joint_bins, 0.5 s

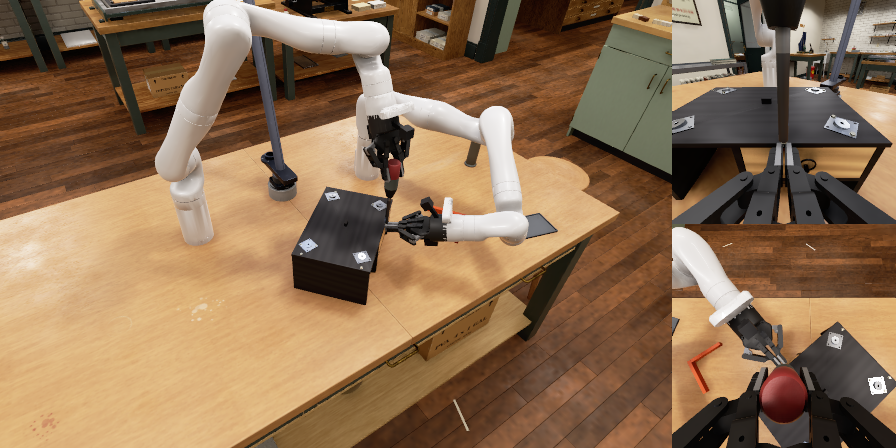R joints 38 31 -37 73 42 75 102, 445 101 323, 42 1 -91, 1 -100 -1, 35. L joints -19 83 -55 60 -6 98 119, 464 117 137, -74 -63 -24, -65 76 0, 2. Camera 1112 -519 932, -62 42 -66, 54 84 2

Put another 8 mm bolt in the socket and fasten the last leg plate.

128 129 128 131 129 125 126 77 128 130 128 127 127 130 128 0
